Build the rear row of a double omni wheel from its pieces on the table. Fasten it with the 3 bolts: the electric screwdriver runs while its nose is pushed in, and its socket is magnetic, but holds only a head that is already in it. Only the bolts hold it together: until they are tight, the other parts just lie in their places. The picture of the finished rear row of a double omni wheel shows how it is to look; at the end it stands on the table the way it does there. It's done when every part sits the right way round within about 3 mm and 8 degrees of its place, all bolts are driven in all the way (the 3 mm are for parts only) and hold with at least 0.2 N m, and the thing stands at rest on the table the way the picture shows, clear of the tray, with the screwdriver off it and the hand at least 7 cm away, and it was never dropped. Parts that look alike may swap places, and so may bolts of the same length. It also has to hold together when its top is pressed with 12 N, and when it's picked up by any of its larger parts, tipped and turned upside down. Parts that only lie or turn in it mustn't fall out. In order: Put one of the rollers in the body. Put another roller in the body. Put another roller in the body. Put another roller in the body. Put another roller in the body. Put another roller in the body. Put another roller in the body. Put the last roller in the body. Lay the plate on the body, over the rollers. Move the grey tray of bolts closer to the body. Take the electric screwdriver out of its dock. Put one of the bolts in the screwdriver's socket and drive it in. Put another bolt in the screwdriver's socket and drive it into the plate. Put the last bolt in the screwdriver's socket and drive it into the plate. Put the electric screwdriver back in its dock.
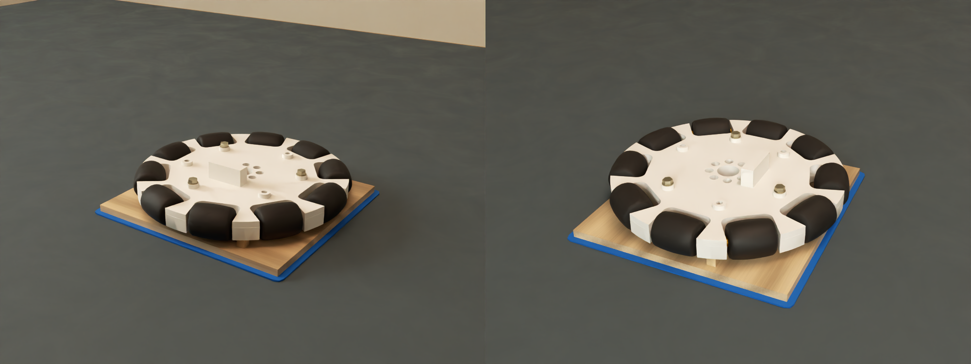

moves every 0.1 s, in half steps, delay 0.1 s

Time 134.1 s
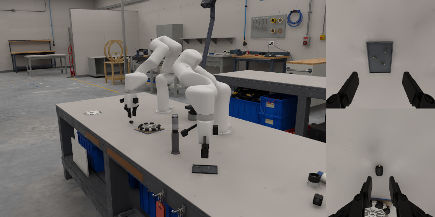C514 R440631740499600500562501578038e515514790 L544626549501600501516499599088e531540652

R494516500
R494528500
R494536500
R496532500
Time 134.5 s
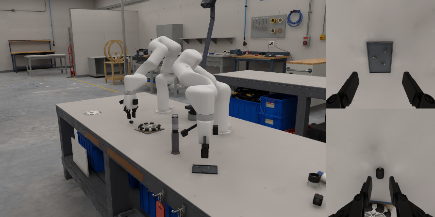C514 R439634740499600500562500578038e512514787 L544626549501600501516499599088e531540652

R498524500
R498516500
R500512502
hold
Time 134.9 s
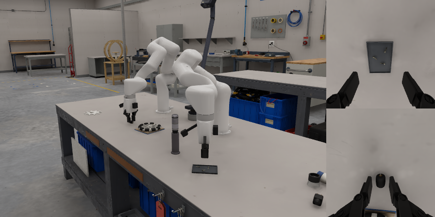C514 R439640740499600500562500578038e510516783 L544626549501600501516499599088e531540652

R500502500
hold
R500500500500500500462
hold
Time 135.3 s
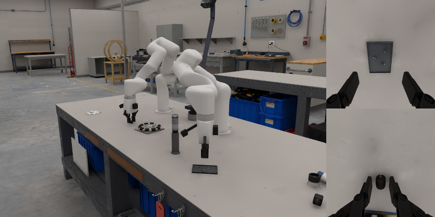C514 R439641740499600500562501578038e510516783 L544626549501600501516499599088e531540652

R500500500
hold
hold
hold
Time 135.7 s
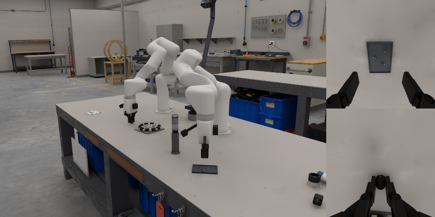C514 R439641740499600500562501578021e510516783 L544626549501600501516499599088e531540652

hold
hold
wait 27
R500498500
R500486500
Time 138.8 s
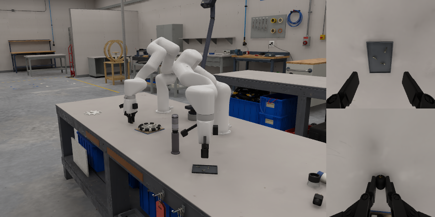C514 R439641740499600500562501578020e510516783 L544626549501600501516499599088e531540652

R500470498500502502500
R511448491496504504500
R527436478494504508500
R552454461493506510500
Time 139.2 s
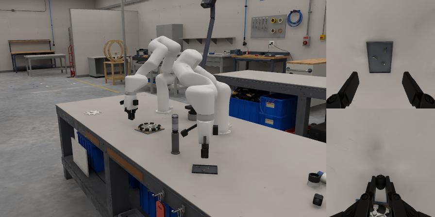C514 R440632738497600497564504577020e512514788 L544626549501600501516499599088e531540652

R577480442491506510500
R590496439491506510500
R595500441489504509500
R601502448489504509500
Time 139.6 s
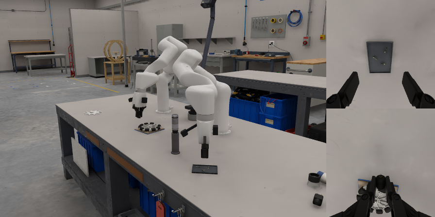C514 R457628727489599491566514574020e526516796 L544626549501600501516499599088e531540652

R601502456489506509500
R600502460489504509500
R590504465491504510500
R565516476491506510500
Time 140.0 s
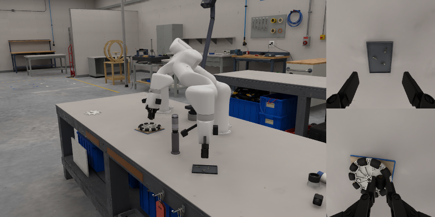C514 R478628717481597485567524570020e539521803 L544626549501600501516499599088e531540652

R545528483489504509500
R516532493490504507500
R504528498492504506500
R500518500
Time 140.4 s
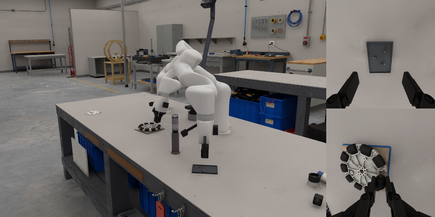C514 R486634714474594479568533565020e546527805 L544626549501600501516499599088e531540652

hold
hold
hold
hold
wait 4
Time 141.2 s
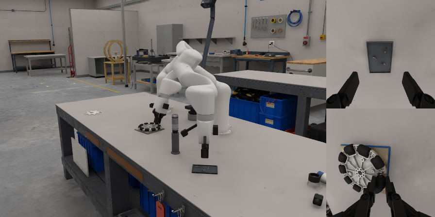C514 R486636714474594478568534565020e547528804 L544626549501600501516499599088e531540652

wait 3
R500502502
R498508502
R498510504502500500500
R500508502
R500506502
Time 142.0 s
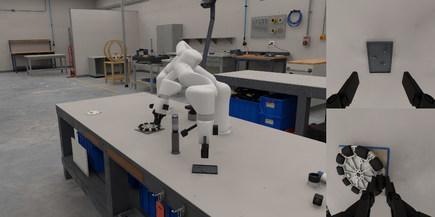C514 R486637715474594479568534565020e546528803 L544626549501600501516499599088e531540652

R498506500
R500508500
R500500500
hold
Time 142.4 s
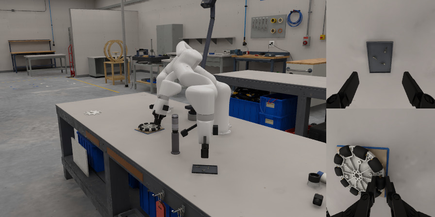C514 R486638715474594479568534565020e546528802 L544626549501600501516499599088e531540652

hold
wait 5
R500502500
R502504498
R502506498
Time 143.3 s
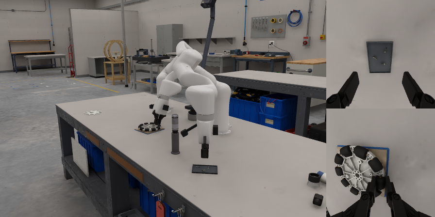C514 R486638715474594479568534565020e546528802 L544626549501600501516499599088e531540652

hold
hold
R500502500
R498502502
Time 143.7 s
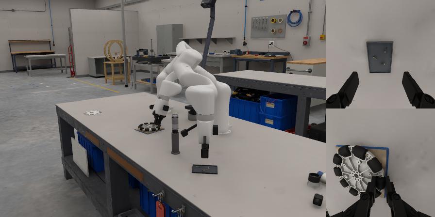C514 R486639715473594479568534565020e547528802 L544626549501600501516499599088e531540652

R496504504
R496504506
hold
R498504502
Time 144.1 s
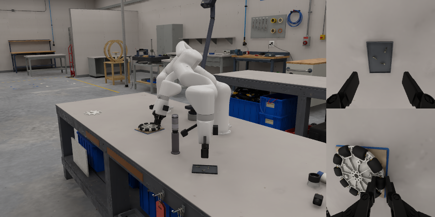C514 R486639715474594478568534565020e546528801 L544626549501600501516499599088e531540652

R500504500
hold
R500504502
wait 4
Re471476488
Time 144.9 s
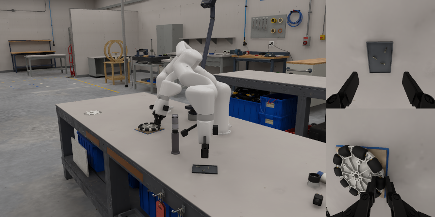C514 R486639715473594478568534565020e546528802 L544626549501600501516499599088e531540652

hold
hold
R500504502
hold
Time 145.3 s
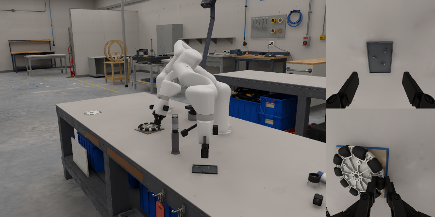C514 R486639715473594479568534565020e543525801 L544626549501600501516499599088e531540652

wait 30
R500504502502500500515
R500504502502500500511
hold
hold
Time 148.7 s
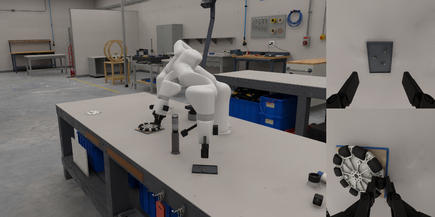C514 R486639715473594479568534565023e543525801 L544626549501600501516499599088e531540652

hold
hold
R500494500
R500482502
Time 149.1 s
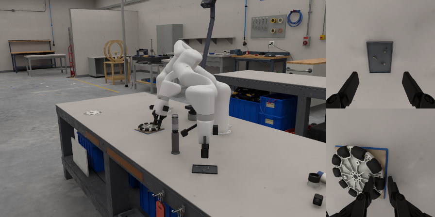C514 R486639715473594479568534565032e543525800 L544626549501600501516499599088e531540652

R500466502
R500448502500500498500
R482444503502500496500
R442456507504500496500
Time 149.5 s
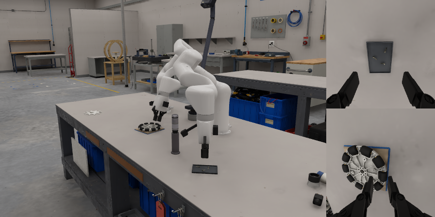C514 R486631715474594479568533565032e543524806 L544626549501600501516499599088e531540652

R407474513504500496500
R391486518504502494500
R395496522504500494503
R392500524504500496500
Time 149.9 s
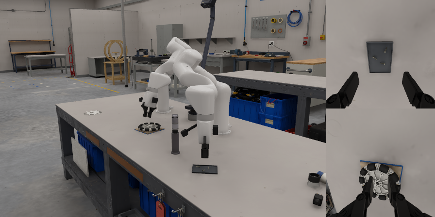C514 R466626718478596482570528566032e535519803 L544626549501600501516499599088e531540652

R394504528504500496500
R396504530502500496495
R394502536502500496500
R398502536504500496500
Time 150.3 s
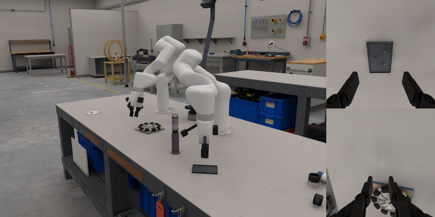C514 R443627725481597485570524567034e521514794 L544626549501600501516499599088e531540652

R398500540504500496500
R399500544502500496500
R403498549502500496500
R401498556502500496500
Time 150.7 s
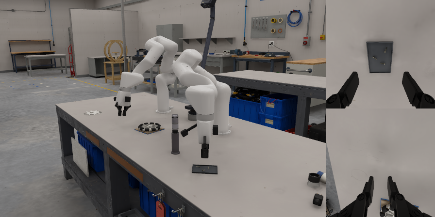C514 R422627734484598488571520568030e507512789 L544626549501600501516499599088e531540652

R406500561502500496500
R408500567504502496503
R416500569504500496500
R418500575504500496500
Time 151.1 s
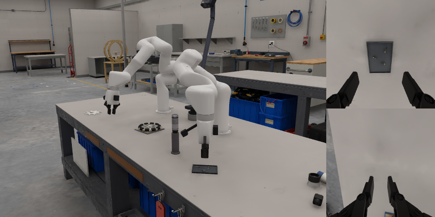C514 R401627747488599490571516568031e495513785 L544626549501600501516499599088e531540652

R417502581502500496495
R423500578502500496500
R427500582504500496500
R429500582504500496500e449522485
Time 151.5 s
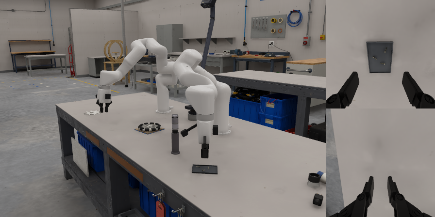C514 R385627764491599493572512569028e483516782 L544626549501600501516499599088e531540652

R429502588
R431502586502500496500
R433502588504500496500
R437504589504500496500
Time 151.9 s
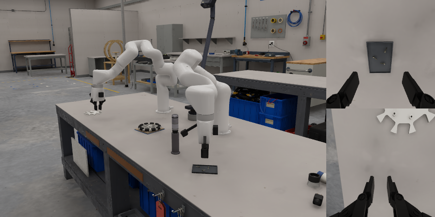C514 R369627783494600496572507569028e471521780 L544626549501600501516499599088e531540652

R437502593502500496503
R438500597502500496500e435534514
R440498597504500496500
R445498587504500496494
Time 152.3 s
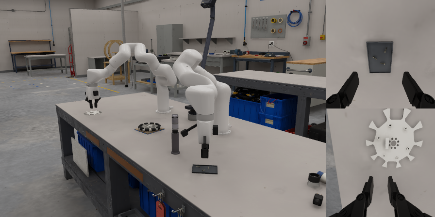C514 R356628803497600498572503569031e456528782 L544626549501600501516499599088e531540652

R456498574
R473502545
R485502523500500500505
hold
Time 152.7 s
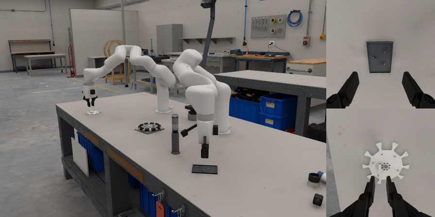C514 R348628817499600500572501569026e446533787 L544626549501600501516499599088e531540652

hold
R500500498
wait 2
R500500500
hold
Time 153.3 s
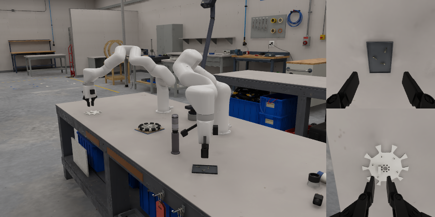C514 R348628818499600500572501569026e445534788 L544626549501600501516499599088e531540652

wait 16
R500504500
R500514500
R498530500
R498542498
R496544498
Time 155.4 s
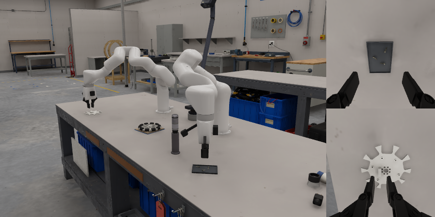C514 R347632817499600500572500569026e444535788 L544626549501600501516499599088e531540652

R498540498
R500530500
R500520498
R500514500
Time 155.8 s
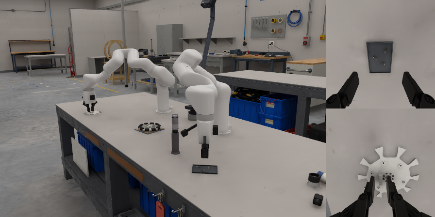C514 R347640817499600500572501569026e442539787 L544626549501600501516499599088e531540652

hold
hold
R500500498500500500474
hold
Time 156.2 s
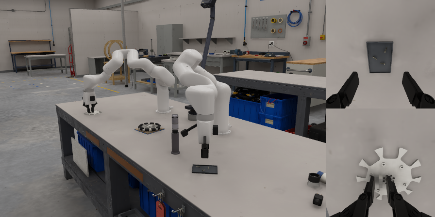C514 R347641817499600500572501569026e441539787 L544626549501600501516499599088e531540652

hold
hold
hold
hold
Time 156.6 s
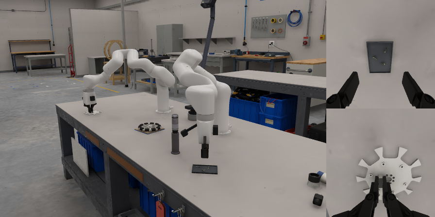C514 R347641817499600500572501569007e441540787 L544626549501600501516499599088e531540652

hold
hold
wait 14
R500492500
R500478500e506494494
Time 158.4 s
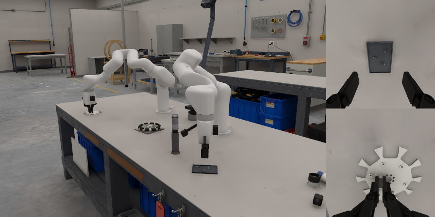C514 R347641817499600500572501569007e441540787 L544626549501600501516499599088e531540652

R500452500500494500500
R504432498500484500500
R523430481500478500500
R551450455500474498500
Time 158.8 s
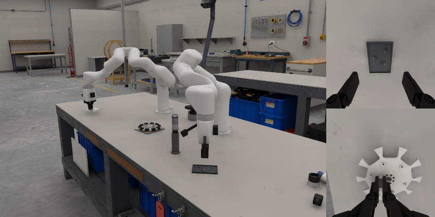C514 R347632817499600500568501573007e444535787 L544626549501600501516499599088e531540652

R570476432502472498500
R580492428502474500500
R584502429500478498500e573458490
R586502425500478498500
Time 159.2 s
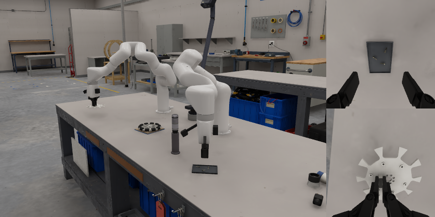C514 R361625805499600500553501585007e458524785 L544626549501600501516499599088e531540652

R582502427500476498500
R578504432500476500500
R576504428500478500500
R578502426500478500500e555474521
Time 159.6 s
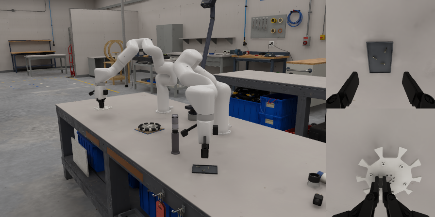C514 R378625789499600499537501593007e473516787 L544626549501600501516499599088e531540652

R580500424500476498500
R578502426500476498500
R580502426500476500500
R584502431500478500500
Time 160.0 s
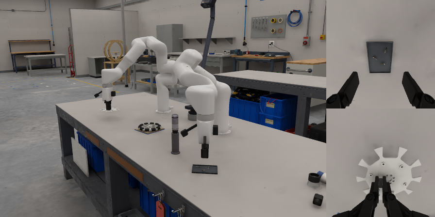C514 R395625773499600499520501598007e484510794 L544626549501600501516499599088e531540652

R580500434500478500500
R582498429500476498500
R580498428500476498500
R578498428500478500500
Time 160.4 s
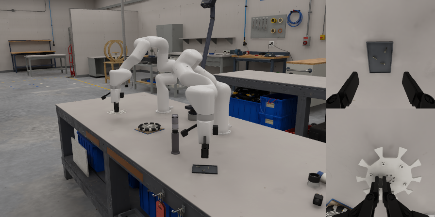C514 R413626758499600499503501600007e487507805 L544626549501600501516499599088e531540652

R580500428500476500500
R580498428500476500500
R578500432500478498500
R578502430500478498500
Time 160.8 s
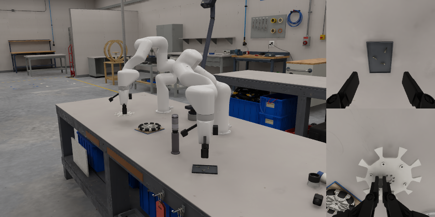C514 R429626742499600499486501599007e487506809 L544626549501600501516499599088e531540652

R578500430500476500500
R574498432498476500500e534504468
R578496428498478500500
R580494426500478500500
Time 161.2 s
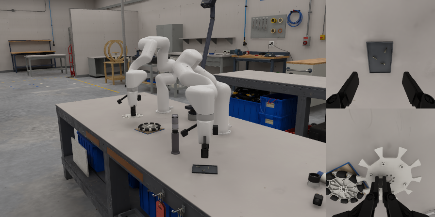C514 R446626727500600499469501595007e492507803 L544626549501600501516499599088e531540652

R582496427500476500500
R580500430500478500500
R574500432498478500500
R570502438500478500500
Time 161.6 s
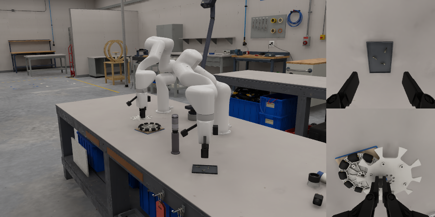C514 R464625711500600499453501588007e501509794 L544626549501600501516499599088e531540652

R551512453500478500500
R540524466498476500500
R519530485498478500500
R506526492498482500500
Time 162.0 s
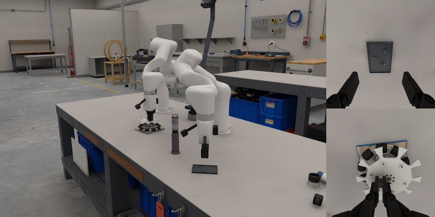C514 R476628701500600499439500579007e507513787 L544626549501600501516499599088e531540652

R498518498500490500500
R500508502500496500500
hold
hold
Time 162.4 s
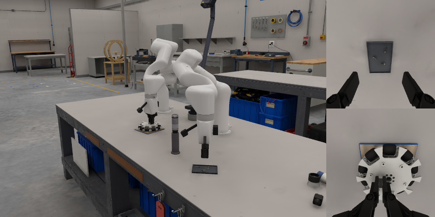C514 R477632700500600499432501573007e507515784 L544626549501600501516499599088e531540652

R500500500
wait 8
R500502500
R500506498
R498510498
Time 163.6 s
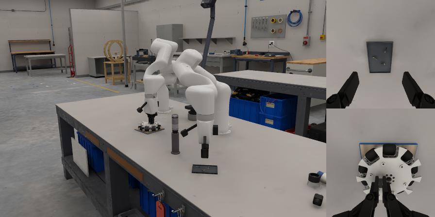C514 R477632700500600498432501573007e507515784 L544626549501600501516499599088e531540652

R498510498
R498510498
R500510500
R500508500e508506494
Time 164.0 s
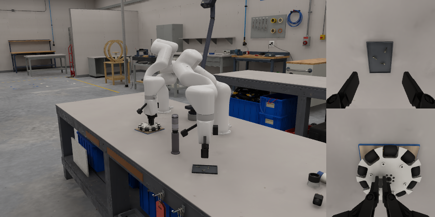C514 R477634699500600498432501573007e508516782 L544626549501600501516499599088e531540652

R500506500
R500506498
R500500500
hold
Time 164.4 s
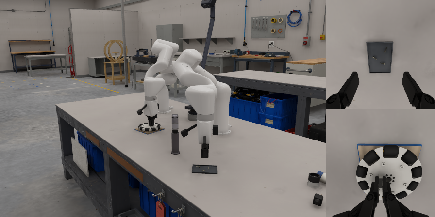C514 R477635699500600499432501573007e509516782 L544626549501600501516499599088e531540652

hold
hold
hold
hold
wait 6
